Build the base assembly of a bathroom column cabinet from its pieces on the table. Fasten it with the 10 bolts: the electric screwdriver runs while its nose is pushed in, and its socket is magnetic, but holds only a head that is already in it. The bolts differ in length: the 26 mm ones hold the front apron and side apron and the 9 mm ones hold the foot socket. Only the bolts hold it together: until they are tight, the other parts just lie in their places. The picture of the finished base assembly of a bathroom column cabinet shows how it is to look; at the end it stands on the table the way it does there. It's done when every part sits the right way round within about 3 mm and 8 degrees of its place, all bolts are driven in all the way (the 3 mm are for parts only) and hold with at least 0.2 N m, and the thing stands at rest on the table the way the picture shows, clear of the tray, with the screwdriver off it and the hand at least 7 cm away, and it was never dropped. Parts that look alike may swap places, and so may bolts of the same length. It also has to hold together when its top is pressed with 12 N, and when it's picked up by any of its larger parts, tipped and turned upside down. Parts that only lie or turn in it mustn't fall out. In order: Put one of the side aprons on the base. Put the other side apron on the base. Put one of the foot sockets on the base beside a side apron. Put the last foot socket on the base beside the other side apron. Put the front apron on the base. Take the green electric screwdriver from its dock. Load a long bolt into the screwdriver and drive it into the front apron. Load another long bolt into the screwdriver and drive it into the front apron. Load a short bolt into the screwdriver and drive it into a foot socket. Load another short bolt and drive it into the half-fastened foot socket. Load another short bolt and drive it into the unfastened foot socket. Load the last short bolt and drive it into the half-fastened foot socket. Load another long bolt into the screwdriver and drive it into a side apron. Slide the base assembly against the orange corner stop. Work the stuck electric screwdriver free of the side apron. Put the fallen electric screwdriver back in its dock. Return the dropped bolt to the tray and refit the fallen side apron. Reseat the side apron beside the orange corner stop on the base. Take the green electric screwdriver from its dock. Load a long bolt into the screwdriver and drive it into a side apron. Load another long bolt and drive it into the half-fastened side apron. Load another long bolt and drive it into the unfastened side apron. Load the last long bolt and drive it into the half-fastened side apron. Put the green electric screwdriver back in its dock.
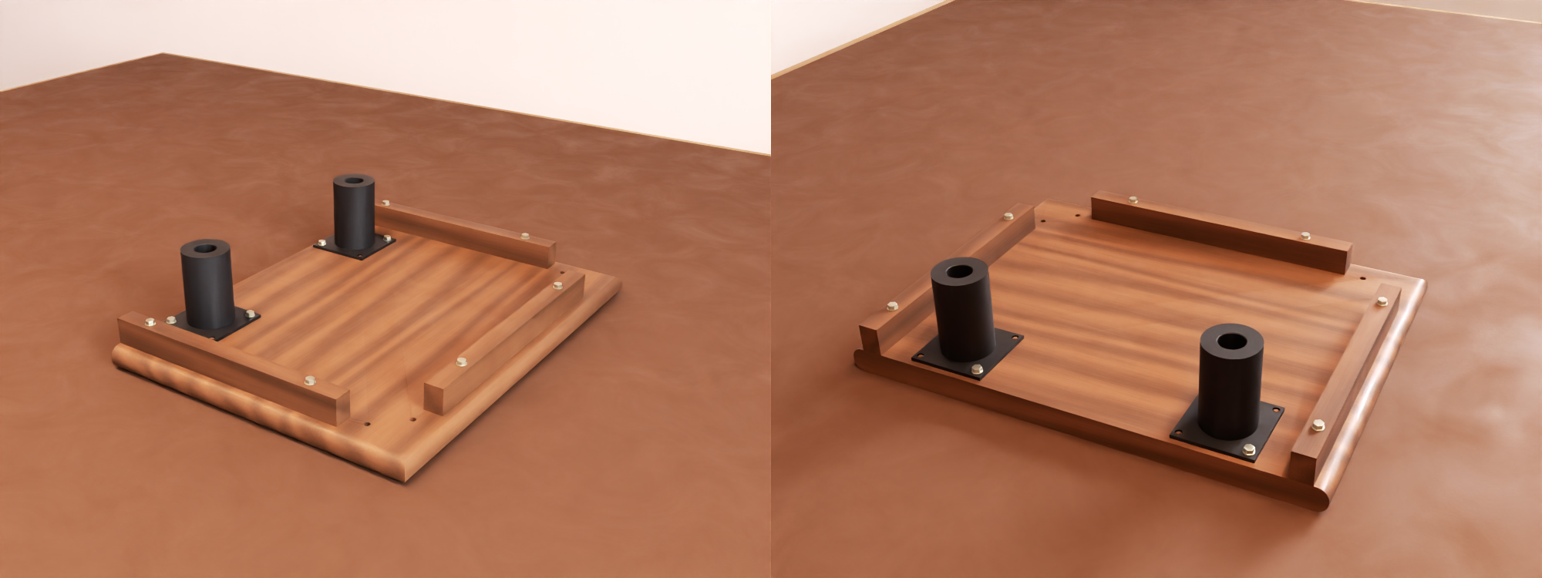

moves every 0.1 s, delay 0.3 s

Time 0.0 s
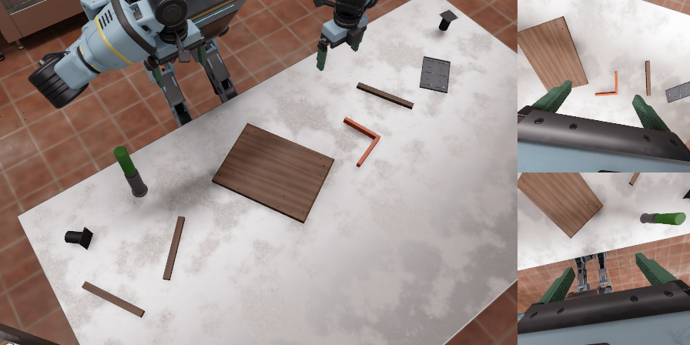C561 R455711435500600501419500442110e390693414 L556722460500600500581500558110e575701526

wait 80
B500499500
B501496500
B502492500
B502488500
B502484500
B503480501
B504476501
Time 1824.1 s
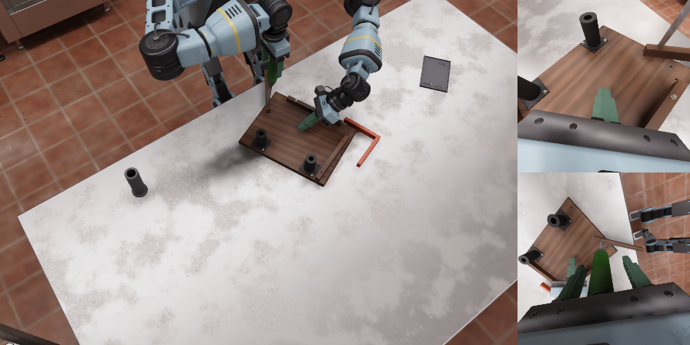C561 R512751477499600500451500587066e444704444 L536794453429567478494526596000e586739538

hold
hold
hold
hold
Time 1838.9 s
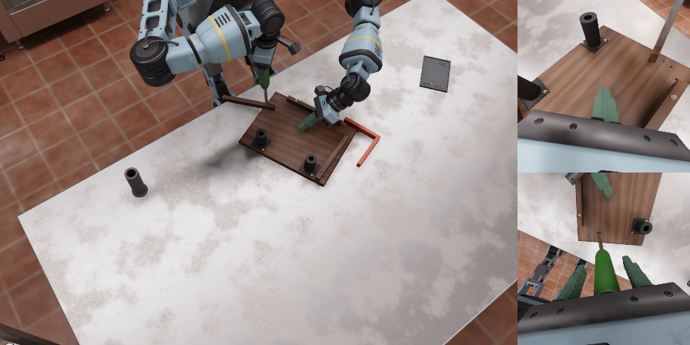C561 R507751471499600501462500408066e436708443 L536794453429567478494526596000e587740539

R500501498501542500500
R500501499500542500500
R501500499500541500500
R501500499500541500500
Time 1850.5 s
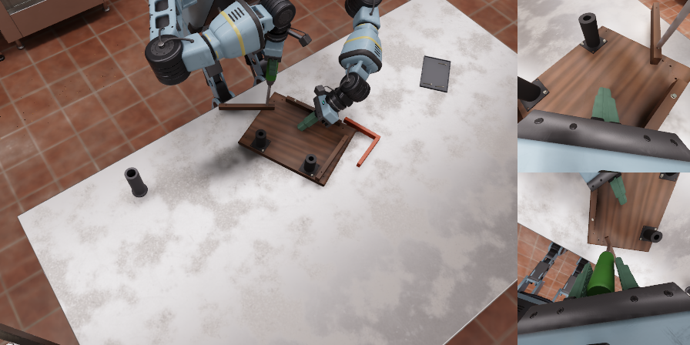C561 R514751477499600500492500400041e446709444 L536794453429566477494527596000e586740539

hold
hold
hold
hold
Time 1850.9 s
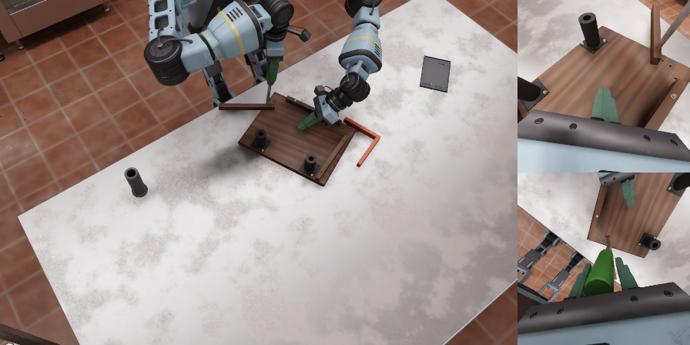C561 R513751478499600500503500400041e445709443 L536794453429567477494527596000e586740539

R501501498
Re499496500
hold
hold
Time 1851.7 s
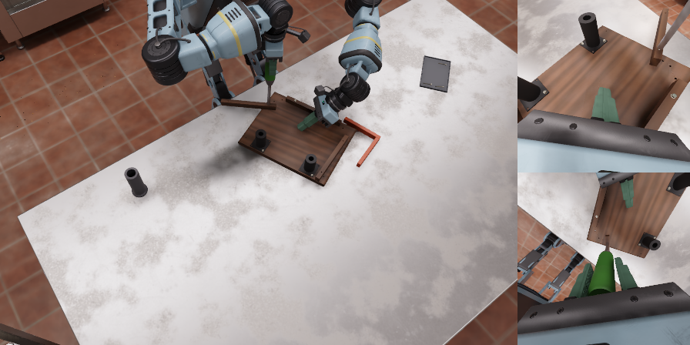C561 R513751477500600501502501400040e445708443 L536794453429567478494526596000e586740539

hold
hold
hold
hold
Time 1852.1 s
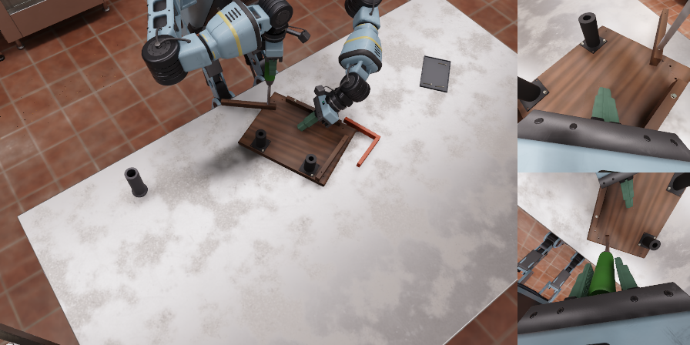C561 R513751477500600501502501400040e445708443 L536794453429567478494526596000e586740539

hold
hold
hold
hold
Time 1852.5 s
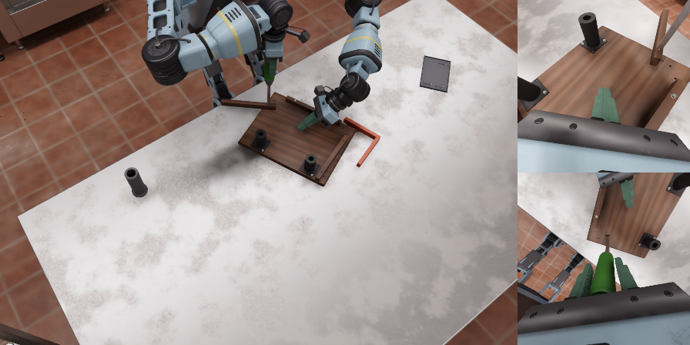C561 R513751477500600501502501400040e445708443 L536794453429567478494526596000e586740539

hold
hold
hold
hold
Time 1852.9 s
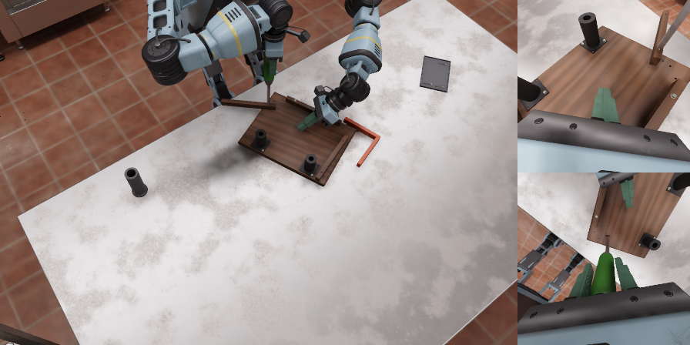C561 R513751477500600501502501400040e445708443 L536794453429567478494526596000e586740539

hold
hold
hold
hold
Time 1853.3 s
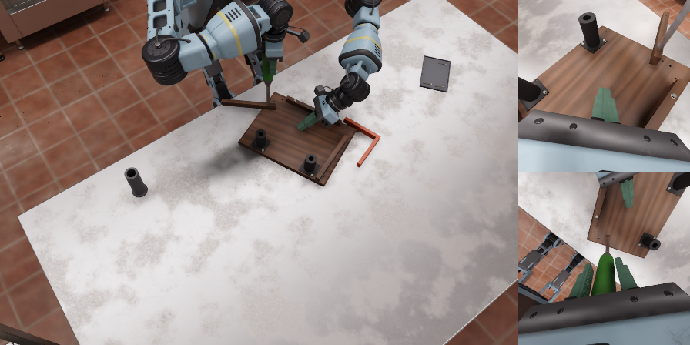C561 R513751477500600501502501400040e445708443 L536794453429567478494526596000e586740539

hold
hold
hold
hold
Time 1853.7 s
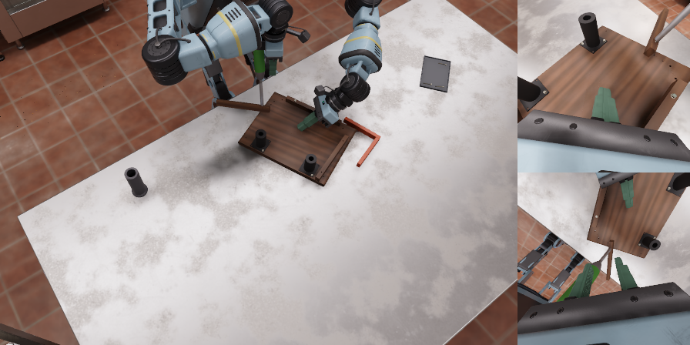C561 R513751477500600501502501400040e445708443 L536794453429567478494526596000e586740539

hold
hold
hold
hold
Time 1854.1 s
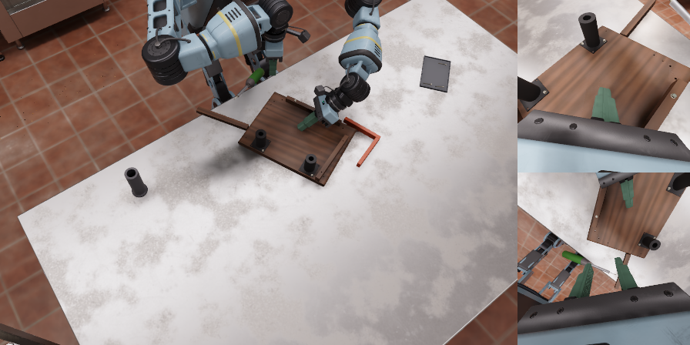C561 R513751477500600501502501400040e445708443 L536794453429567478494526596000e586740539

hold
hold
hold
hold
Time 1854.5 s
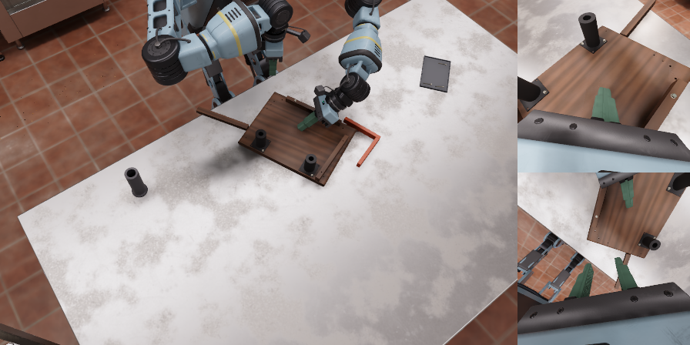C561 R513751477500600501502501400040e445708443 L536794453429567478494526596000e586740539

hold
hold
hold
hold
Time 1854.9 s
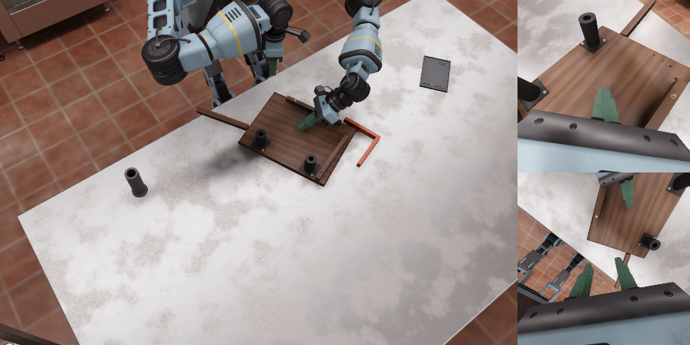C561 R513751477500600501502501400040e445708443 L536794453429567478494526596000e586740539

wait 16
R501501498500500500526
hold
hold
hold
hold
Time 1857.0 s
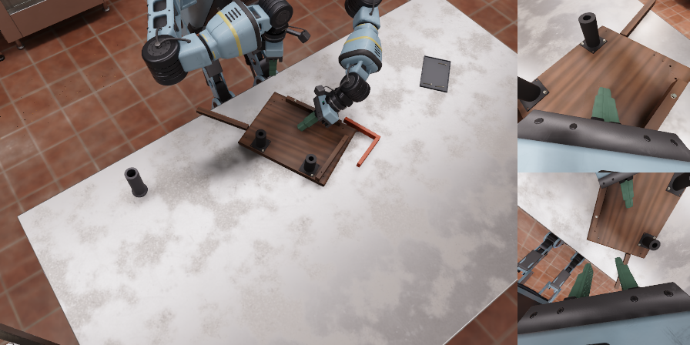C561 R513751477500600501502501400056e445708443 L536794453429567478494526596000e586740539

R500501498501511501500
R499501499501528501500
R498502499500538500500
R497502499500540500500
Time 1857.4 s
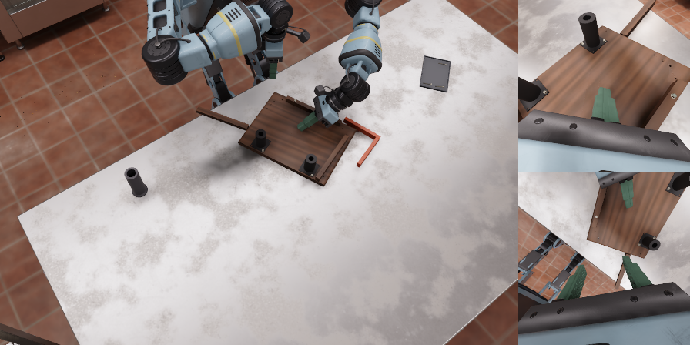C561 R513751477499600501495501400066e444708443 L536794453429567478494526596000e586740539

R498501499500540500500
R499501499500540500500e497495500
R500501498500541500500
R501501498501541500500
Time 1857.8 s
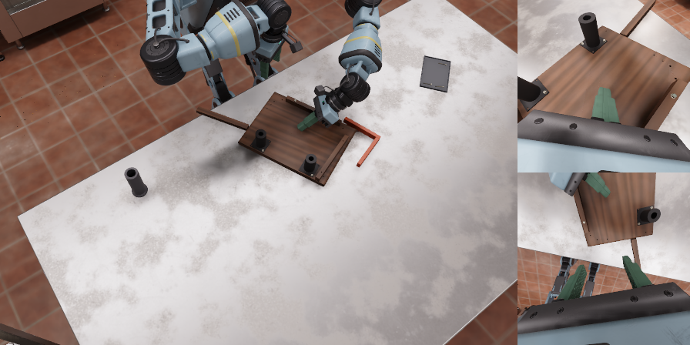C561 R512751477499600501440500420066e443708443 L536794453429567478494526596000e586740539

R501502498501540500500
R501502498500540500500
R501501499500541500500e499494500
R501500499500541500500
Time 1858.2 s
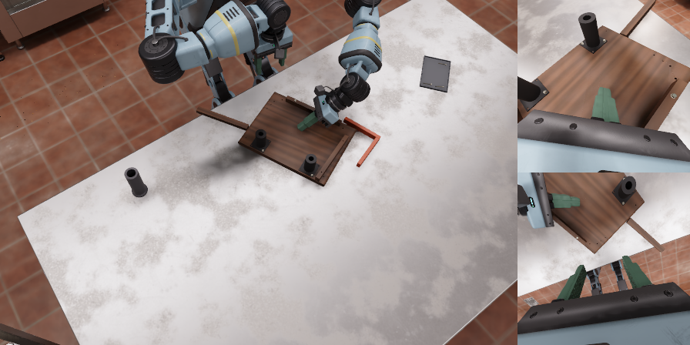C561 R511751477499600501405500470066e443707443 L536794453429567478494526596000e586740538

R500500499500540500500
R501501498500540500500
R501501498500541500500
R501501498501540500500e498495500
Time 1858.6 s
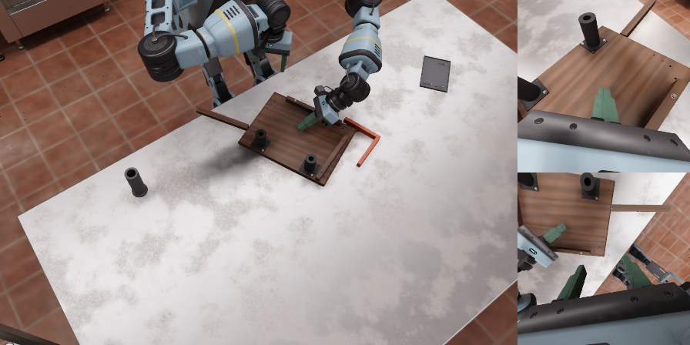C561 R511751477499600500405499532066e443705443 L536794453429567478494526596000e587740539

R501501498501529500500 Le495503499
R501500498500513500500e499499500
R501500499
hold
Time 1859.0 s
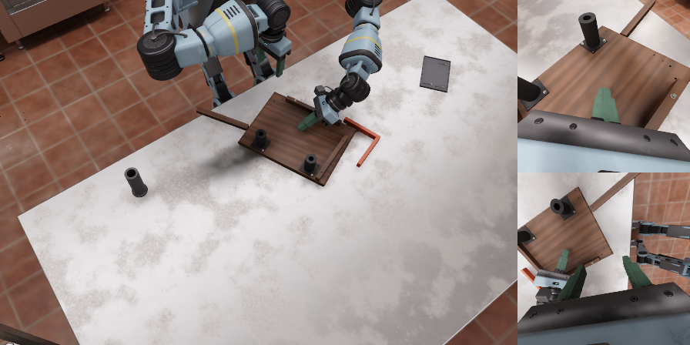C561 R511751477499600501436499577066e442703444 L536794453429567478494526596000e587740539

R501501498500500500500
R501501498
hold
hold
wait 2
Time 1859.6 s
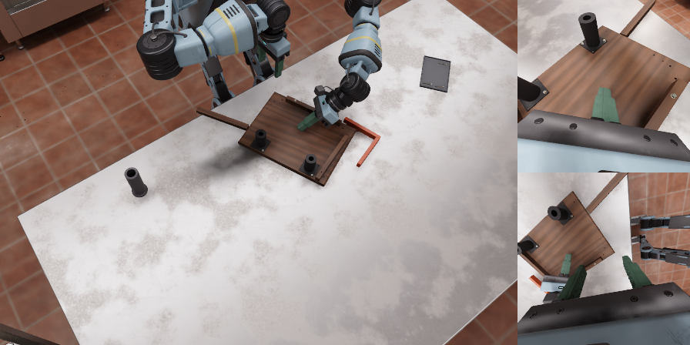C561 R511751477499600500439499579066e442703444 L536794453429567478494526596000e586740538

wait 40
R501501498
R502501489
R504500479
R505500473
R506500473500499500500
R504501482500488500500
R502501492500475500500
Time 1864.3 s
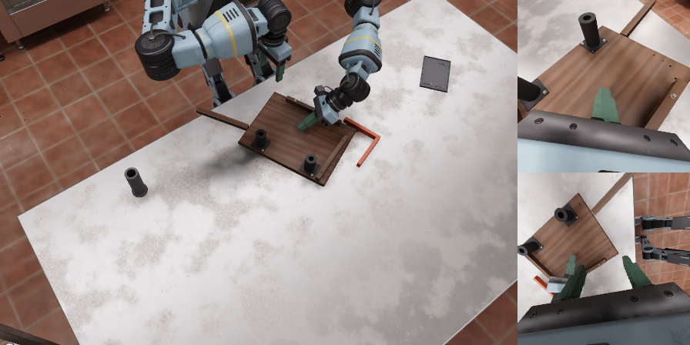C561 R512751470499600501439499579066e441704443 L536794453429567478494526596000e586740539

R501501497500469500500
R501502499500468500500e500499500
R500502499500467500500
R500501499500468500500
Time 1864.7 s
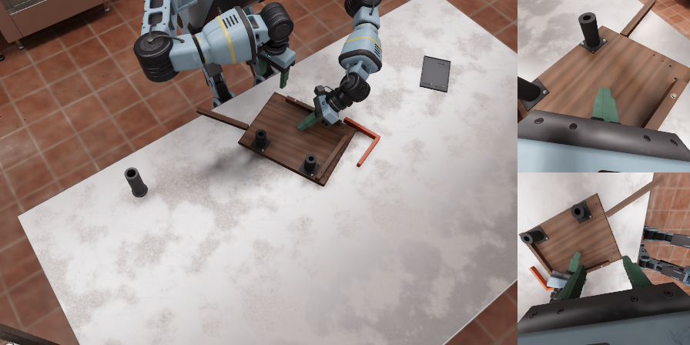C561 R513751465500600501417499556066e440705443 L536794453429567478494526596000e586740539

R501501498500479500500
R501501498500492500500
hold
R501501499
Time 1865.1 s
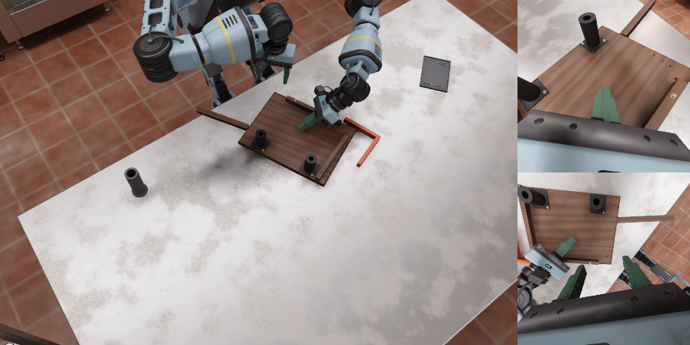C561 R513751466500600501401500516066e440706443 L536794453429567478494526596000e586740539

hold
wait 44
R501501498500500501474
R497501506
R491502517501500500500
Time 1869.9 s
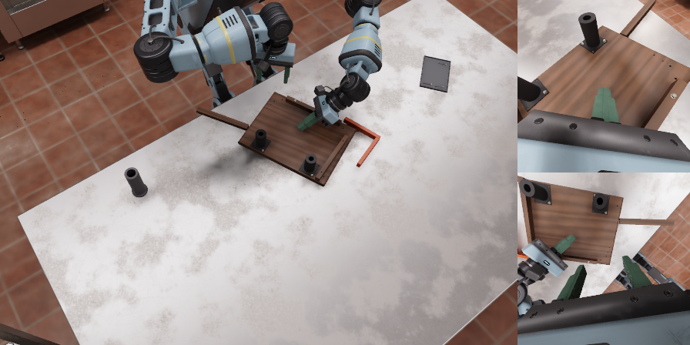C561 R513751466500600500401500515066e440706443 L536794453429567478494526596000e586740539

R491502515
R496501505
R501501500500494500500
R503501498500487500500
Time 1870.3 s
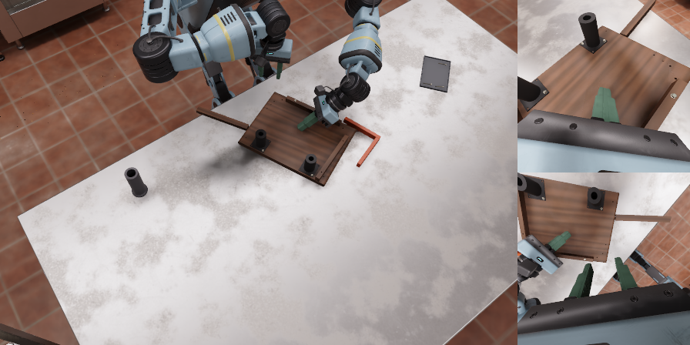C561 R510751471500600501401500515040e439706443 L536794453429567478494526596000e586740539

R504501498500484501500
R504501498500483501500
R503501499500482500500e502498500
R503501499501483500500 Le495503499
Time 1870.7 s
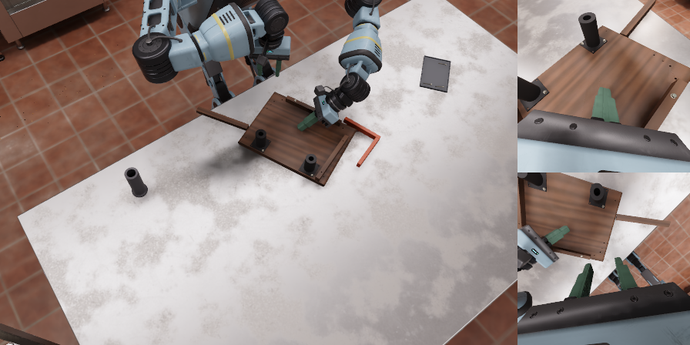C561 R511751471499600500400499499040e440706443 L536794453429567478494526596000e586740539

R503501499501483500500
R504501500500483500500
R504502501500483500500
R504500500500483500500
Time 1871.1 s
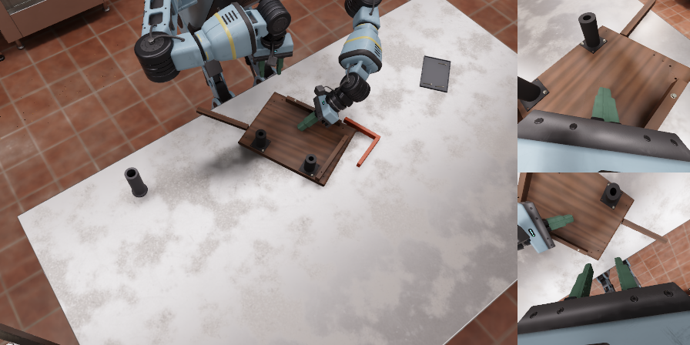C561 R512751471500600501404500472040e441705443 L536794453429567478495526596000e586740538

R502501500500483500500
R502501501500482500500
R502501501500482500500
R502501501500483500500
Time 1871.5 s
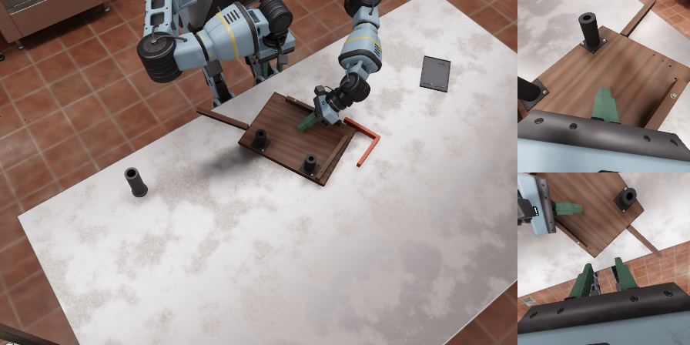C561 R513751472500600501415500448040e442706443 L536794453429567478494526596000e586740538

R502501501500483500500
R502501501500483501500
R501502501501483501500
R500502501501483500500
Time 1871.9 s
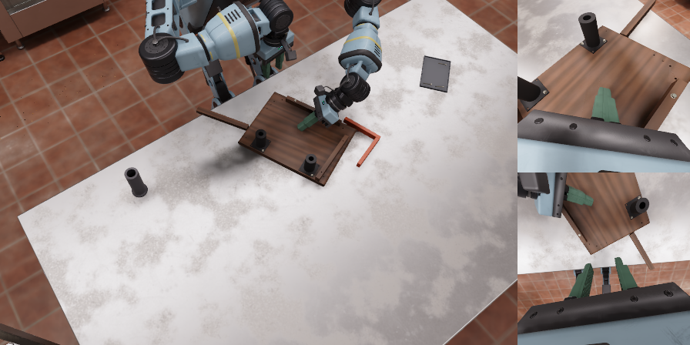C561 R513751474500600500432500427040e443707443 L536794453429567478494526596000e586740538

R500501501500483500500
R500501501500483500500
R499501500500483500500
R499500500500483500500
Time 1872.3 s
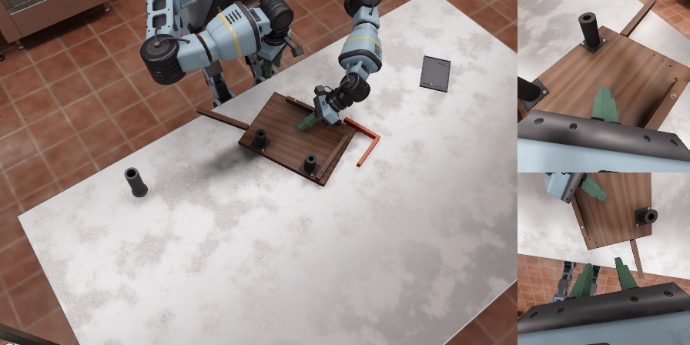C561 R513751475499600501454500411040e444708443 L536794453429567478494526596000e586740538

R499500500500483500500
R500501500500483500500
R500501500500483500500e499498500
R499501500501483501500
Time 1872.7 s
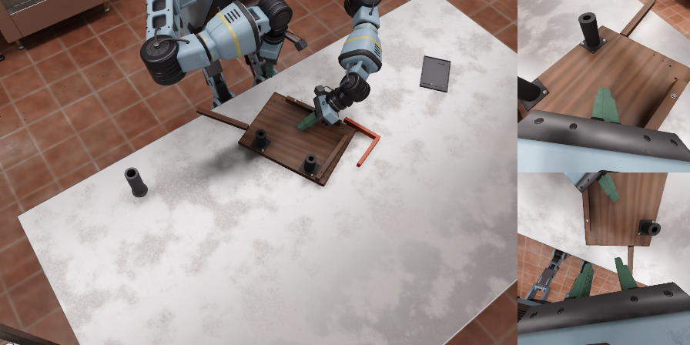C561 R513751476500600500479500402040e444708443 L536794453429567478494526596000e586740538

R499500500501488501500
hold
R501501498
hold
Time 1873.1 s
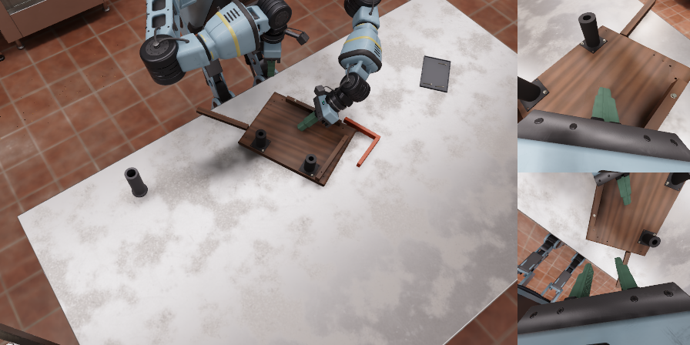C561 R512751477499600501502501400040e443708443 L536794453429567478494526596000e586740538

R501501498500500500500
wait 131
L503515503
L504510503
L506503504
L508494504
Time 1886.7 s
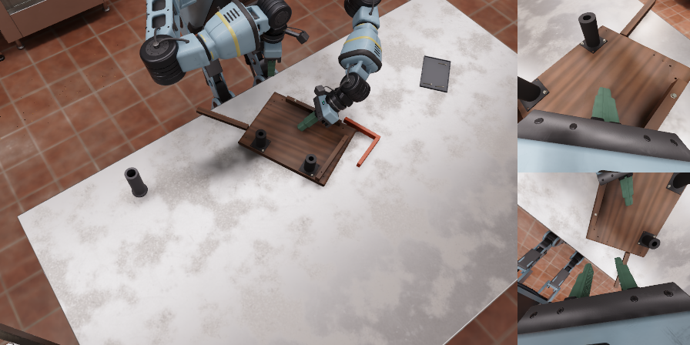C561 R512751476499600501503501400040e443708443 L536794453429567478494526596000e586740539

L509485504
L505476502
L504478502
L504480501
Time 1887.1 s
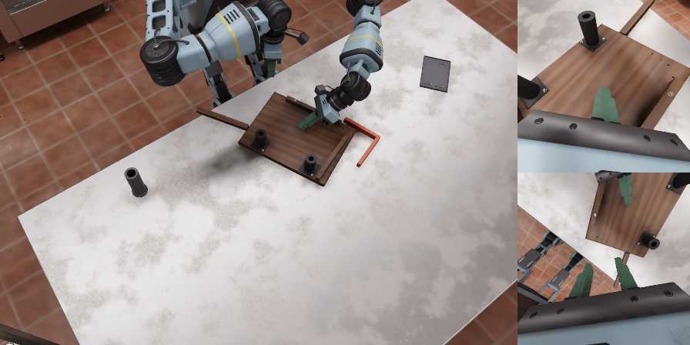C561 R512751476499600501503501400040e443708443 L538792454430568479495525597000e589737540

L503486501
L502491500
L500496500
R500501500 L500499500
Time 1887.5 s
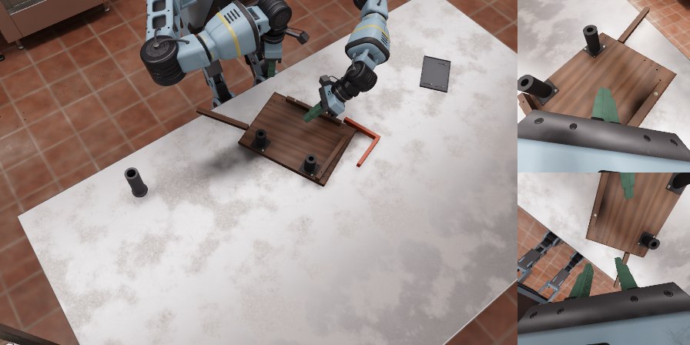C561 R512751476499600501503501400040e443708443 L540783454431569479495525597000e592732541

hold
hold
hold
hold
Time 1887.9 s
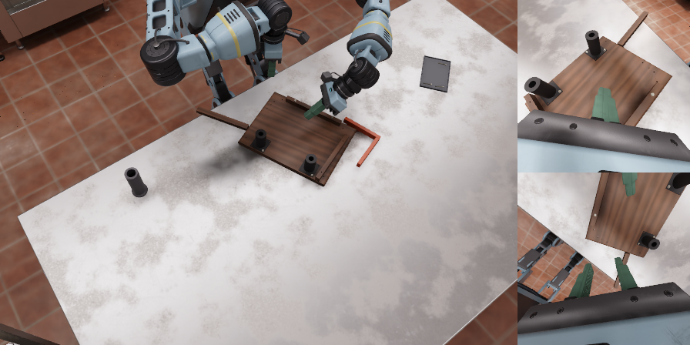C561 R512751476499600501503501400040e443708443 L540781454431569479495525597000e593732541

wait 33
R498501500500501500500 L500500503500501500514
R493503500500502500500 L501501508500503499506
R486506499501505501503 L503502517500507496510
R476510498501509502500 L505502529499511494500
R466514497501512503504 L507503540498515492510
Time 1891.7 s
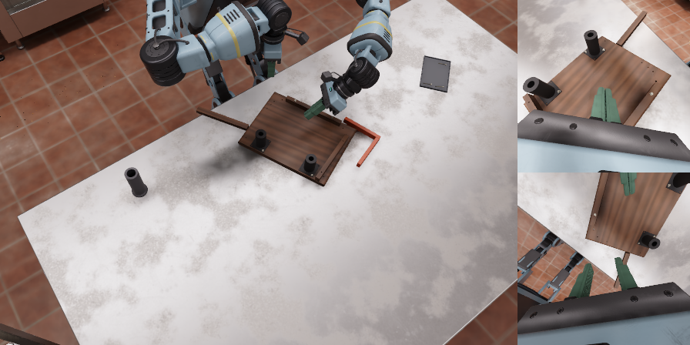C561 R511752476499600501501501400040e442709443 L541781456431569480497525597002e593732542

R459518495502515504500 L511503548498519490500
R454520493503517505504 L513503552499522489511e521485520
R452520494502517505500e451506509 L512504553499522489500
R451519495502517504503 L511504554499522489510
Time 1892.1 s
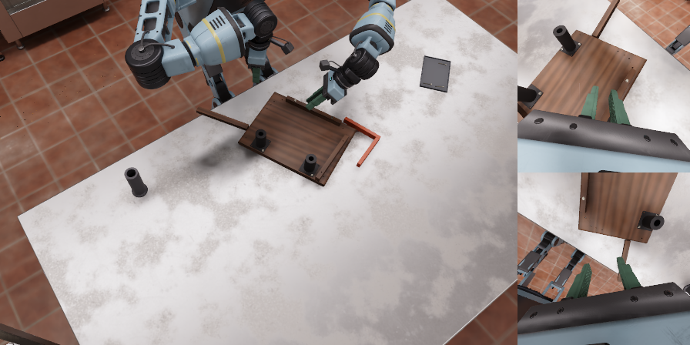C561 R497758474495600504483503401046e428712444 L544783473437577493522526594020e601729549

R452518494502517504500 L511503555499522489500
R452518494502516505504 L512504556499522489510
R453517495502516505500 L513503556498522489500
R454518496502517505500 L513504556499522489508
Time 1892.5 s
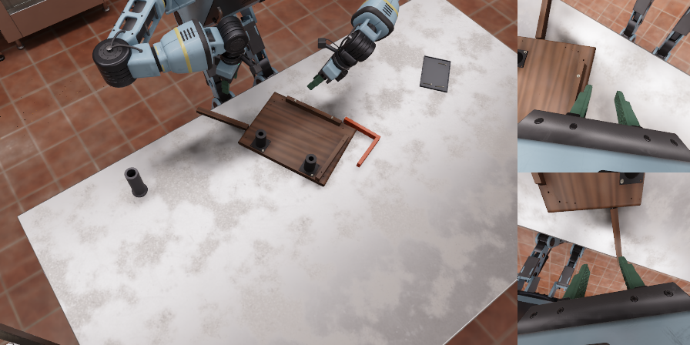C561 R475766472490599509458504410053e405715449 L549784496451587510555521581041e610723559

R455518495502517504500 L512504554499522489500e511487520
R456518494502516504500 L511505552499521489500
R459516494502515504500 L510503547499520489500
R465514495502513504506 L510501540499517491500
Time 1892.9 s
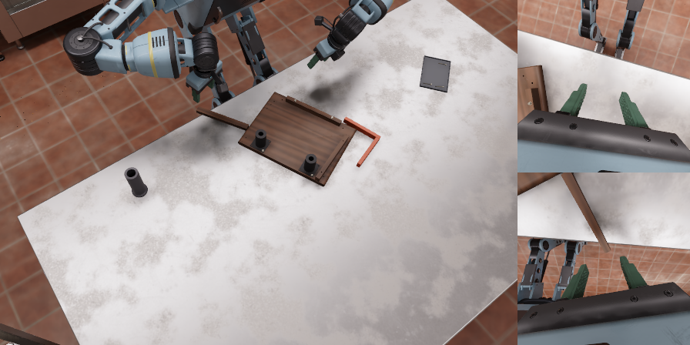C561 R455775469487598515435503424057e385715461 L554786521472594520581512557060e616718569

R471512496502510503500 L509502532499514493500
R479510496501507502500 L507501523500511495500
R486507497500505502497 L504500515500507496500
R492503498500503501500 L503500508500503498500
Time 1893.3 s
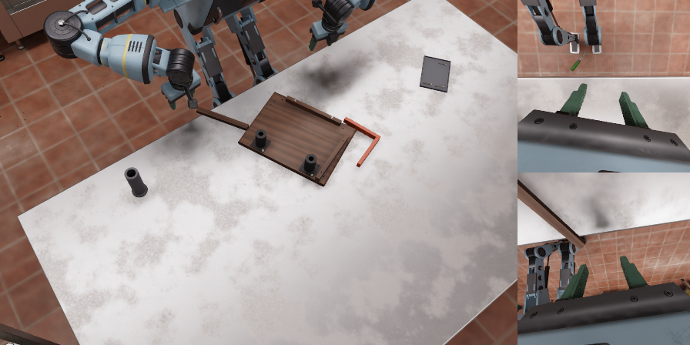C561 R439781467486597521421502438063e373712472 L558787539491597523594501534060e618715577

R497501499 L501500503
L500500501
hold
hold
